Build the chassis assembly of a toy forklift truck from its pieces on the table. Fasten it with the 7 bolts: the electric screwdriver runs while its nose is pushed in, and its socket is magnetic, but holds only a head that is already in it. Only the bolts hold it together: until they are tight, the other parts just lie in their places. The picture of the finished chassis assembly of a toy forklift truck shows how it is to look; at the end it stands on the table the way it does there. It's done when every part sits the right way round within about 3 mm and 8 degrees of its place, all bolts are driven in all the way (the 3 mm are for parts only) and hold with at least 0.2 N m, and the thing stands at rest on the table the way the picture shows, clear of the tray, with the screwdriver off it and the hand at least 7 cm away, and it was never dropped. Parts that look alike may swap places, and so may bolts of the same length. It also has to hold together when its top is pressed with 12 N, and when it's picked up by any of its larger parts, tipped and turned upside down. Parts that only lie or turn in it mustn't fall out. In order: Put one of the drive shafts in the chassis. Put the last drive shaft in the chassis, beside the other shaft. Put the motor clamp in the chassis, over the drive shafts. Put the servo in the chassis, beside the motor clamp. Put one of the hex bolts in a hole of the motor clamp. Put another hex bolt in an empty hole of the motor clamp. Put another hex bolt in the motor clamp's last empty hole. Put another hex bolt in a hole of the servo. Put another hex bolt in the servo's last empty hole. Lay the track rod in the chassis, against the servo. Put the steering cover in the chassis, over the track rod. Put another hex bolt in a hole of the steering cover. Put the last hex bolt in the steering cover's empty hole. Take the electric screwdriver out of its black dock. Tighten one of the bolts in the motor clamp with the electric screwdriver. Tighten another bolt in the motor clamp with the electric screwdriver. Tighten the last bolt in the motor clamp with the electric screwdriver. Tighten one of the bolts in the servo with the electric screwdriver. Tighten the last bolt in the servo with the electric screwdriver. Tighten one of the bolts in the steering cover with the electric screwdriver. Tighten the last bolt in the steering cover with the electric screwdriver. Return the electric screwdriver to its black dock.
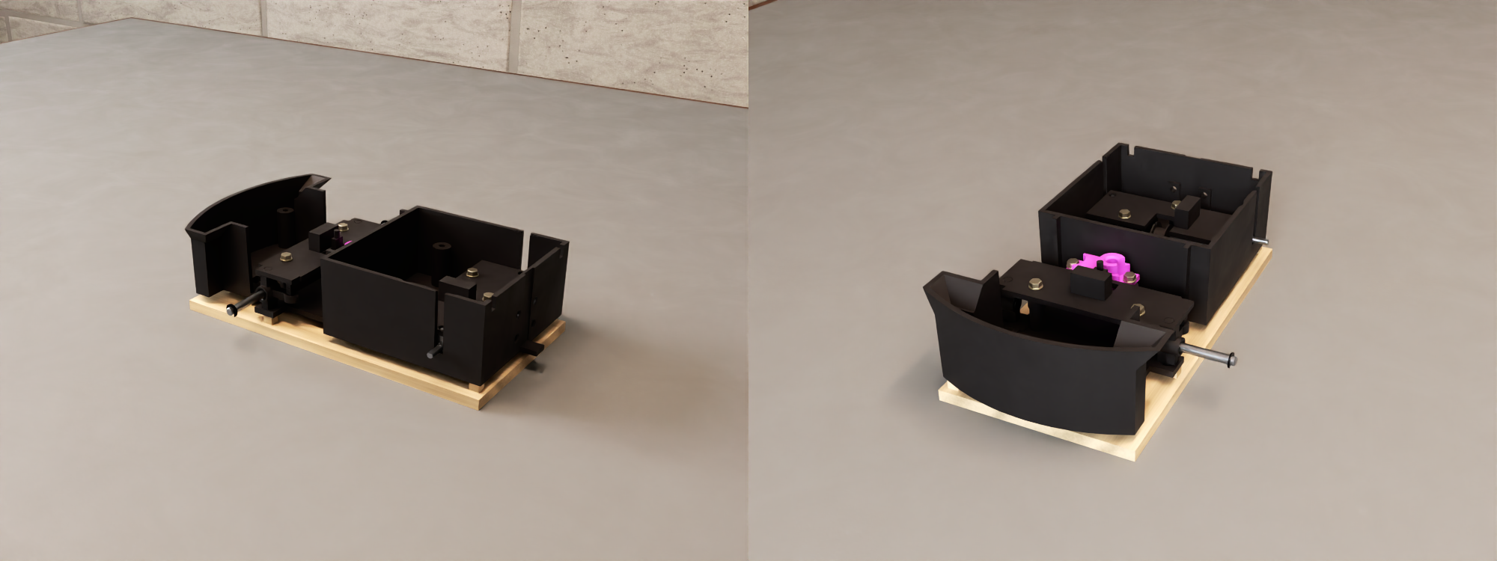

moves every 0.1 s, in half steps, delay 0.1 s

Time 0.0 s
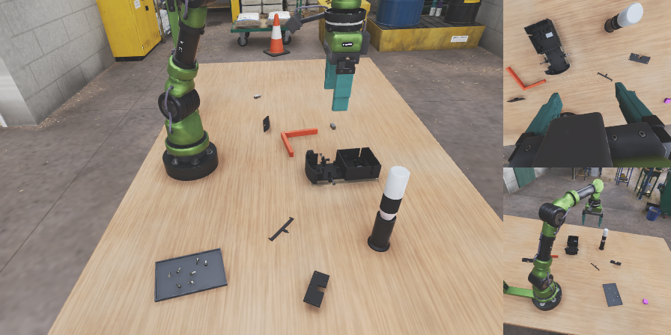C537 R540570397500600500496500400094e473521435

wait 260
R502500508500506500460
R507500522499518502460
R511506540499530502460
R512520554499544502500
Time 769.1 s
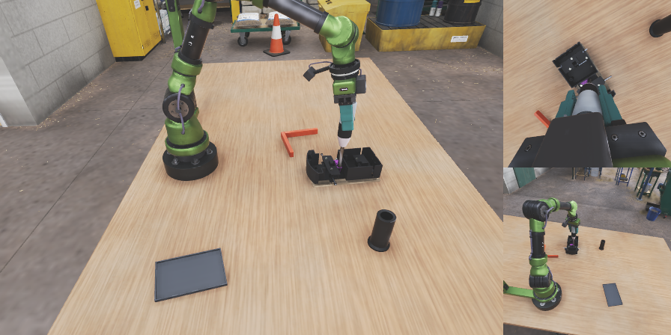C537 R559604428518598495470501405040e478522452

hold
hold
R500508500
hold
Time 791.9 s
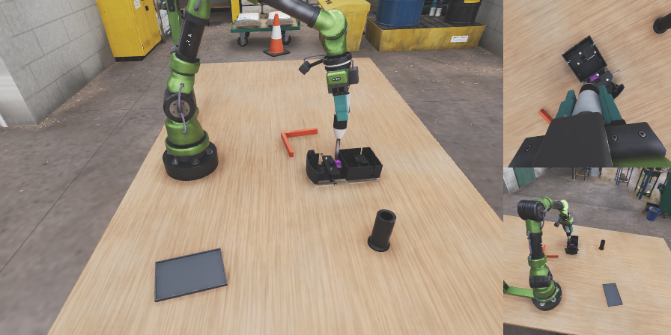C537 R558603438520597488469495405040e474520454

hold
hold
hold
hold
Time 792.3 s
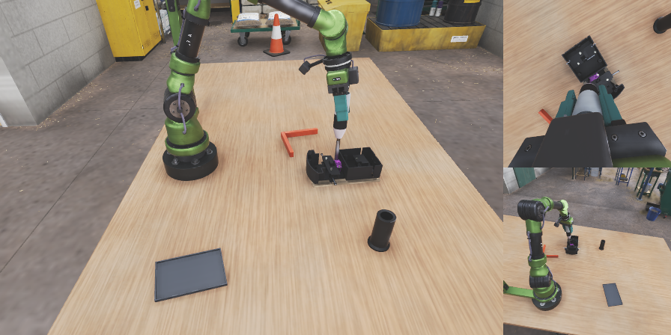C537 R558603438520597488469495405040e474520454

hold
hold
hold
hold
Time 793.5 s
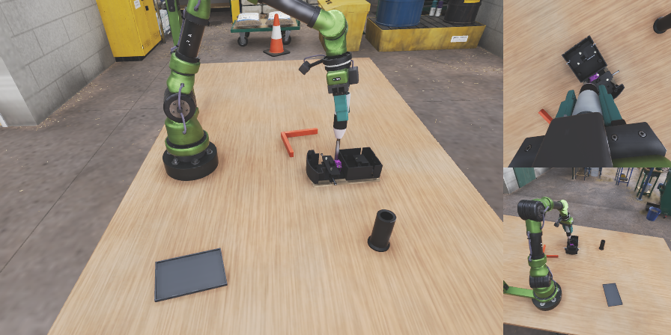C537 R558603438520597488469495405040e474520454

hold
hold
hold
hold
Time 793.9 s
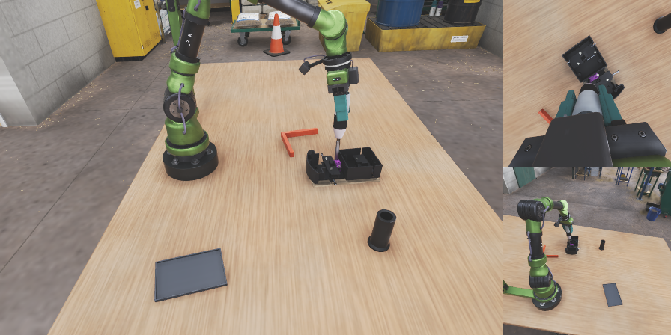C537 R558603438520597488469495405040e474520454

hold
hold
hold
hold
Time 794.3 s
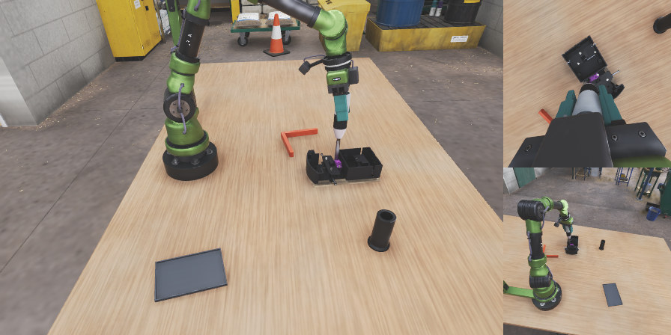C537 R558603438520597488469495405040e474520454

hold
hold
hold
hold
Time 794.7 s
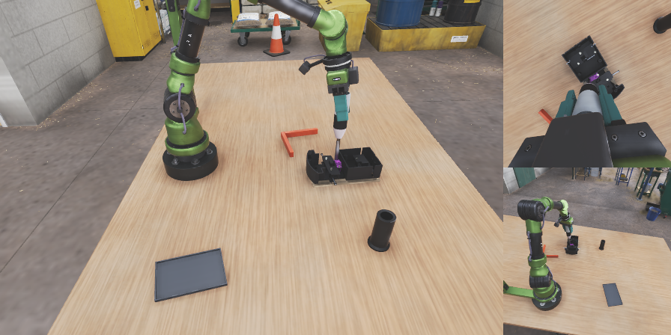C537 R558603438520597488469495405040e474520454

hold
hold
hold
hold
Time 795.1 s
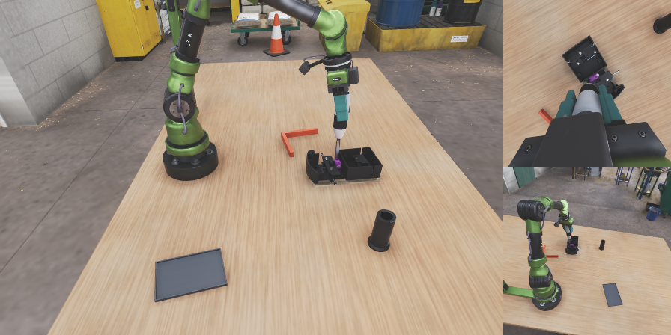C537 R558603438520597488469495405040e474520454

hold
hold
hold
hold
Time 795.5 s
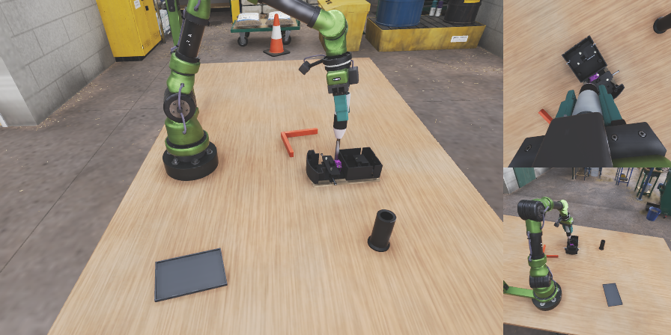C537 R558603438520597488469495405040e474520454

hold
hold
hold
hold
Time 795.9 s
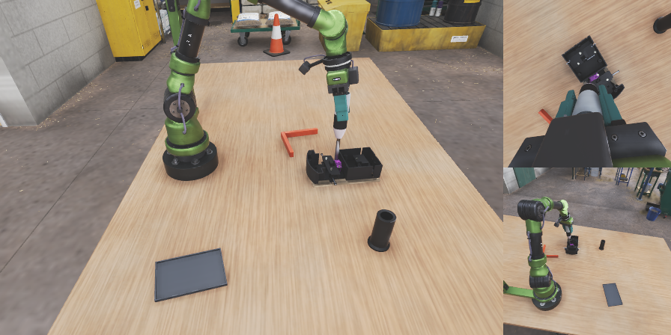C537 R558603438520597488469495405040e474520454

hold
hold
hold
hold
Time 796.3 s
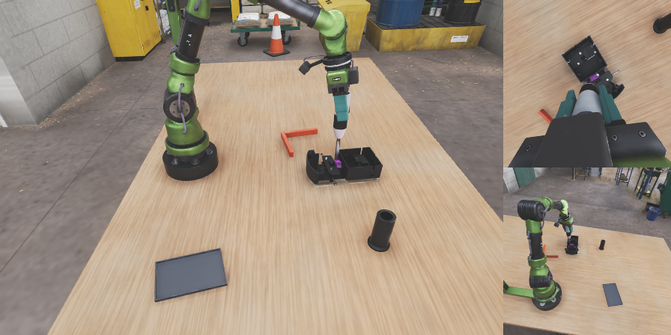C537 R558603438520597488469495405040e474520454

hold
hold
hold
hold
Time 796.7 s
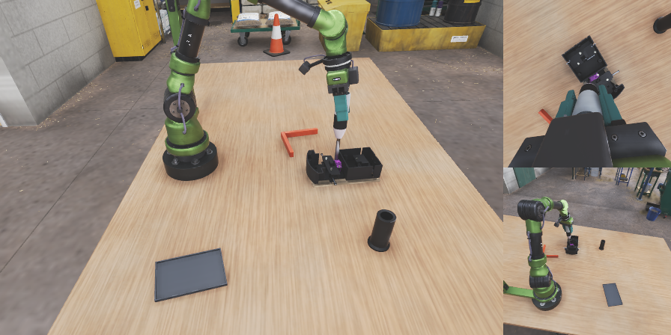C537 R558603438520597488469495405040e474520454

hold
hold
hold
hold
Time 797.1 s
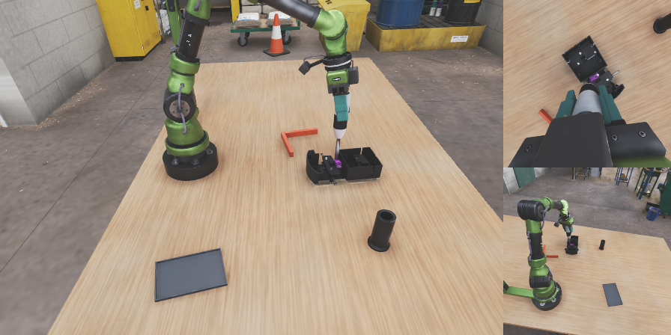C537 R558603438520597488469495405040e474520454

hold
hold
hold
hold
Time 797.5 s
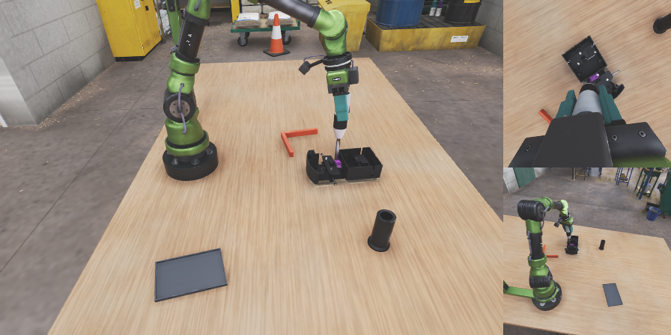C537 R558603438520597488469495405040e474520454

hold
hold
hold
hold
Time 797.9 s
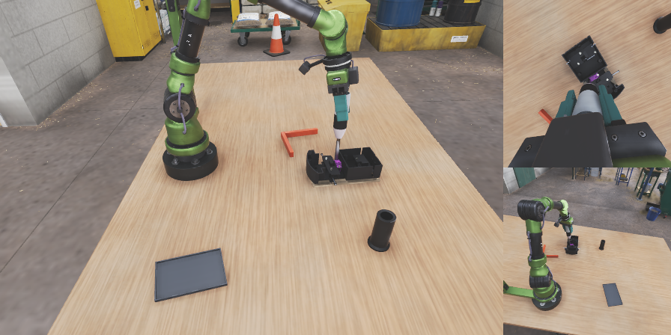C537 R558603438520597488469495405040e474520454

hold
hold
R500506496503500499500
R500506491506500501500
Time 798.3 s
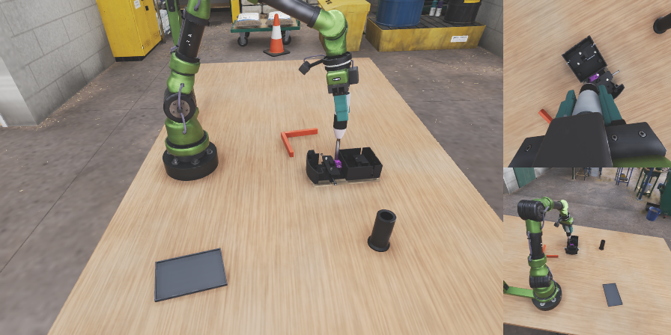C537 R558603438520597488469495405040e474520454

R501504489508500502500
R501504489509500500500
R500506491
R502506496502500501500
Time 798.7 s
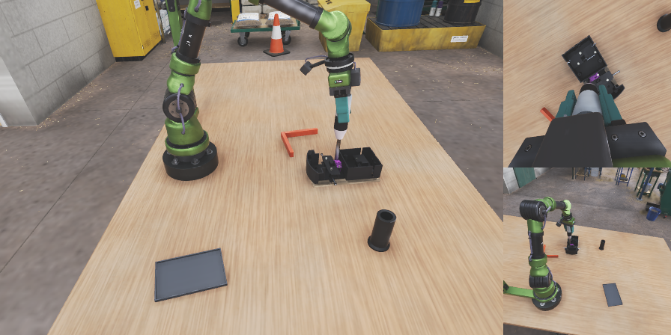C537 R558603436519598494469500405040e475521452

R500506500
hold
hold
hold
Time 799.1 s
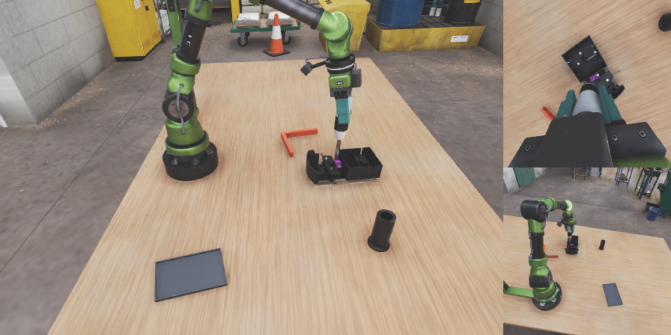C537 R558603436519598495469501405040e475521452

hold
R499506502
hold
hold
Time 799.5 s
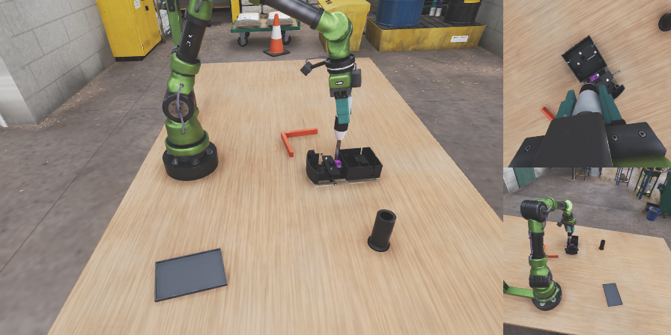C537 R558603436519598495469501405040e475521452

R497508501
hold
R500506500
hold
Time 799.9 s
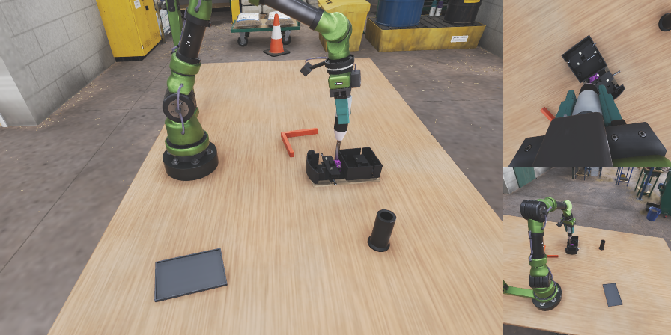C537 R558603436519598495469501405040e475521452

hold
R499506502
R499508502
hold
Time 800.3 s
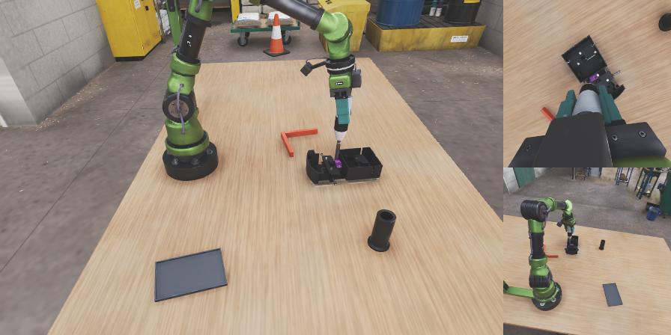C537 R558603436519598495469501405040e475521452

R500508500
hold
R498508499
hold
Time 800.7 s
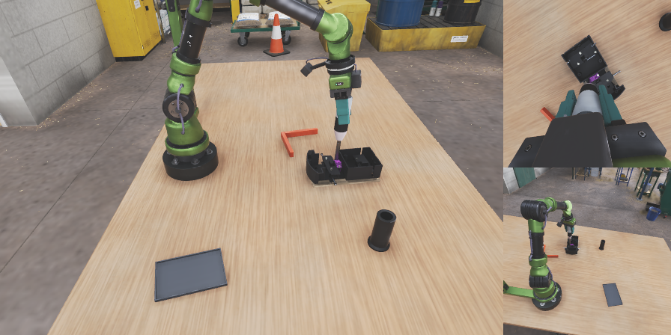C537 R559604436519598495469501405040e476521452

hold
hold
hold
hold
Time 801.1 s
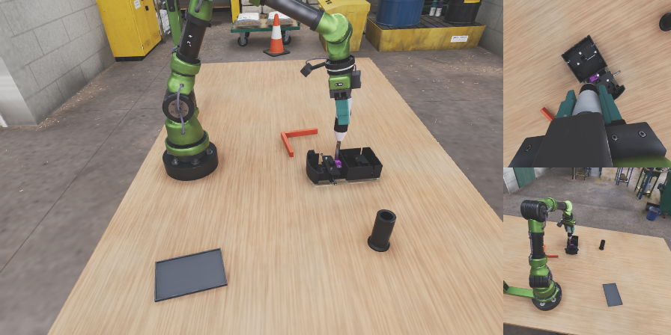C537 R558604436519598495469501405040e476521452

hold
hold
hold
hold
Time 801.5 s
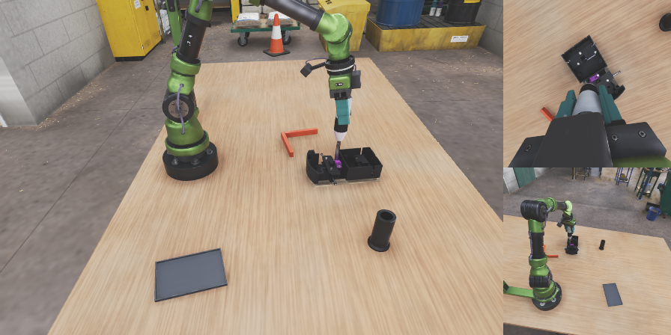C537 R558604436519598495469501405040e475521452

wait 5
R497508501
hold
hold
hold
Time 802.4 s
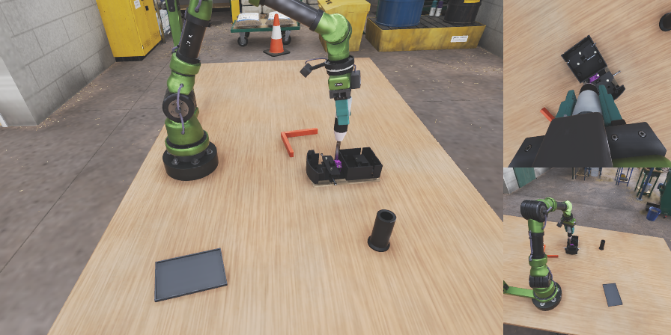C537 R558604436520598495469501405040e475521452

hold
hold
hold
hold
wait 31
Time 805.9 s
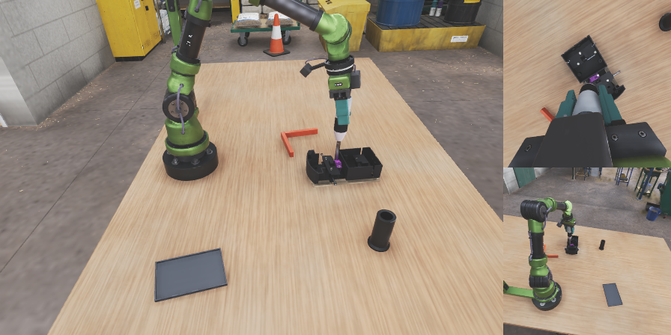C537 R558604436520598495469501405040e475521452

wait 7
R499504502
R499498502
R497496505497500501500
R495500513492500498500
R495502522486500497500
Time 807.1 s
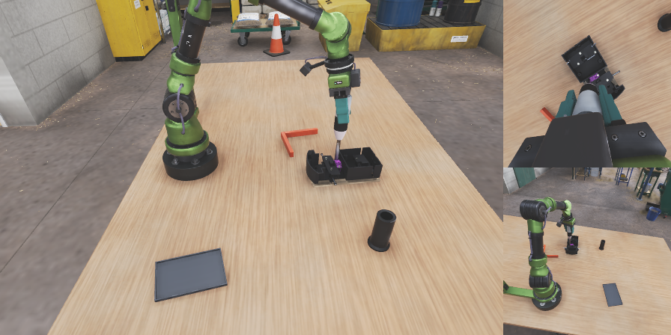C537 R558603437520598491469498405040e474520453

R495502527481500497500
R493504530480500496500
R492504532478500495500
R494506533475500496500
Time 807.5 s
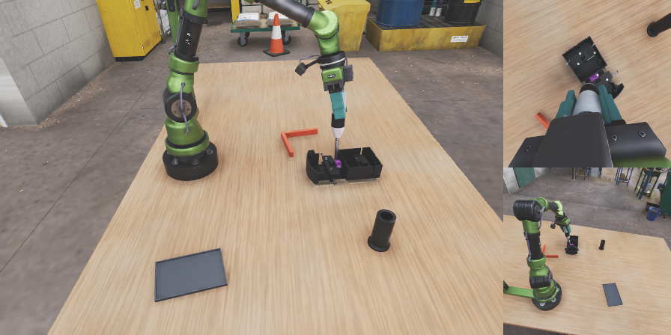C537 R557604442523594477468485406040e472520456

R494508533475500496500
R493508530476500494500
R497508528479500493500
R499508522484500496500e504508531
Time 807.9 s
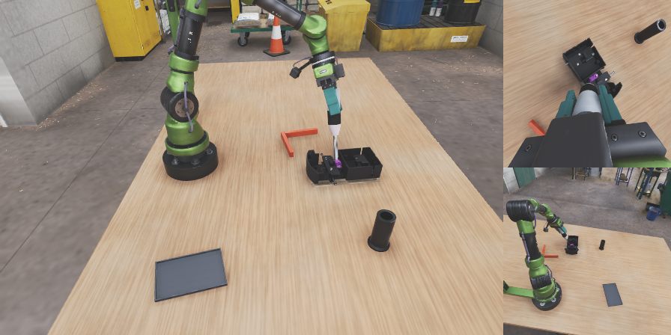C537 R555605449527586456467466412039e471520464

R502506517488498498500
R501502512493498496500
R499498506
R498492504
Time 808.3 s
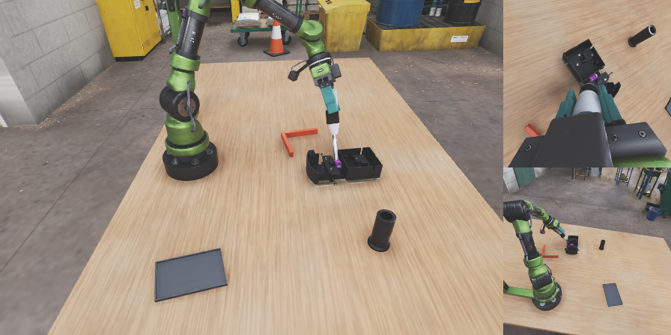C537 R555606452528582450467460415039e472522468

R499488502
R498490499
hold
hold
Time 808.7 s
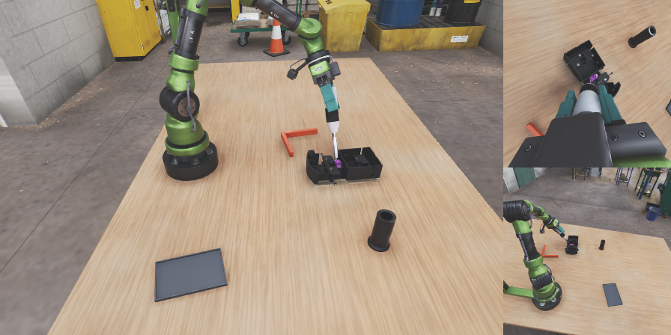C537 R555605452529582451467461414039e471521467

R500498500497500501500
hold
hold
hold
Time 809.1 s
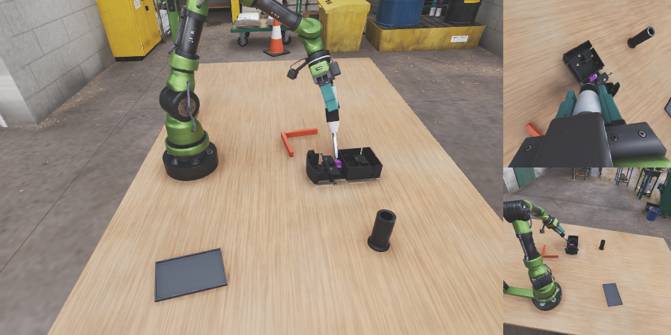C537 R555605452529582451467460414039e471521467

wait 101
R500490500
R503474499
R503460495504500500500
R497460485514502503500
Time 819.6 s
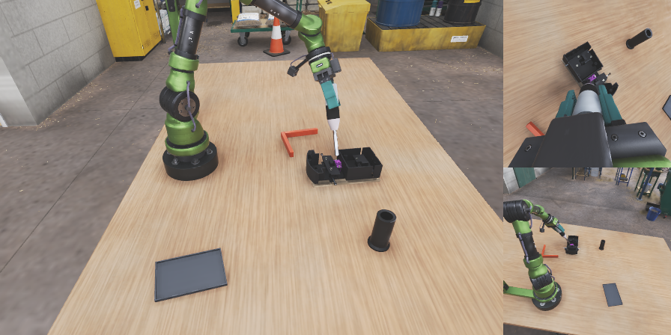C537 R555602452529582451467460414039e470521467

R492470473525502509500
R489478462535502512500
R489484458536502513500
R493490462533502511500
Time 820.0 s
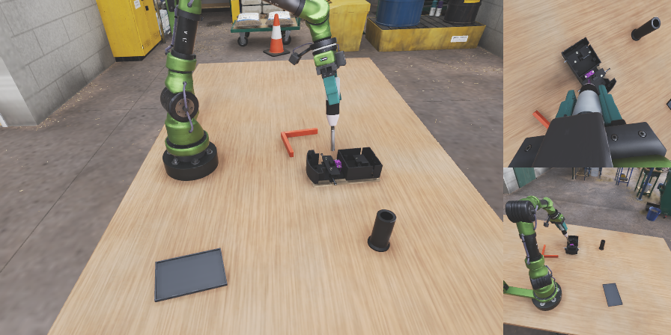C537 R553596445522592469468477408039e467518460

R496494473525500509500
R498498483516500504500
R498502490510500503500
hold
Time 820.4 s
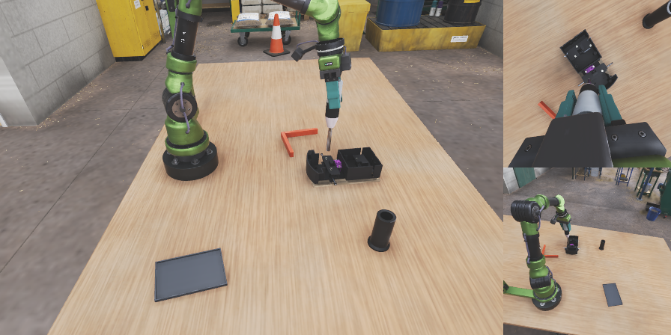C537 R552595440517598486468492406039e468518455

hold
R500498500
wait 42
R500500500
R499504502
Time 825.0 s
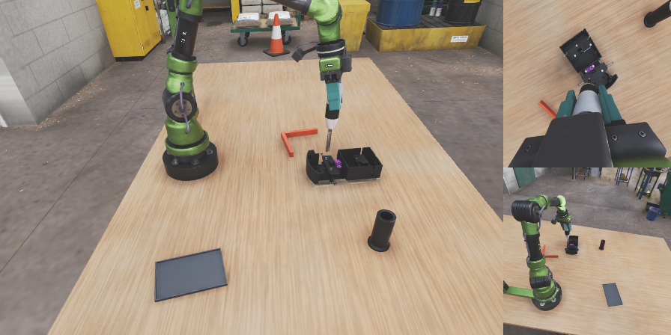C537 R552596440517598486468492406039e468518455

R497510501
R498514499
R500514500
R500512500
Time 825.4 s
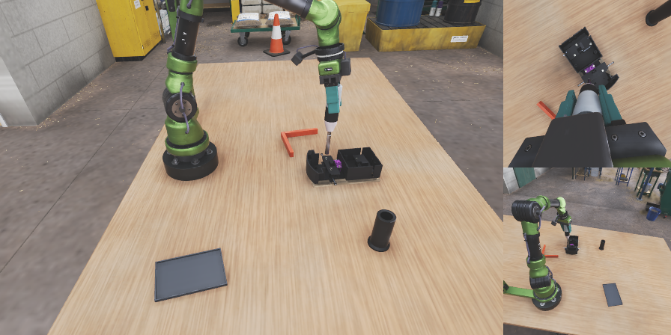C537 R552599440517598486468492406039e469519455

R500508500
R499504497
hold
R500500500
